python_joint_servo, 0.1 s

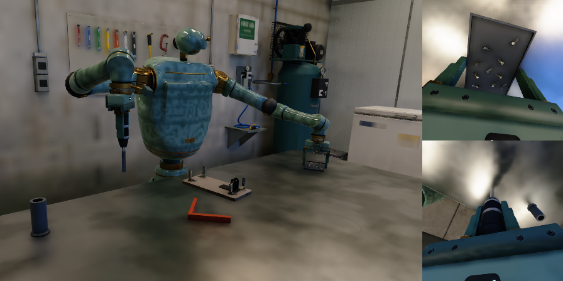R joints 85 75 -59 88 135 -134 16, 468 -509 256, 0 0 -100, 71 -70 0, 33. L joints 66 43 -52 47 94 -99 -35, 576 476 17, -1 0 -100, 89 45 0, 96. Torso joints 283. Base. Camera 1353 -945 447, -72 66 -21, 67 75 4
right.servo_j([1.476, 1.304, -1.034, 1.530, 2.355, -2.338, 0.276])
right.gripper.move(0.033)
left.servo_j([1.144, 0.745, -0.913, 0.813, 1.637, -1.730, -0.619])
left.gripper.move(0.096)
torso.move(0.283)
base.move(0.000, 0.000, 0.000)

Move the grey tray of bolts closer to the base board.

right.servo_j([1.476, 1.306, -1.034, 1.531, 2.355, -2.338, 0.275])
right.gripper.move(0.000)
left.servo_j([1.158, 0.778, -0.906, 0.890, 1.675, -1.797, -0.552])
left.gripper.move(0.086)
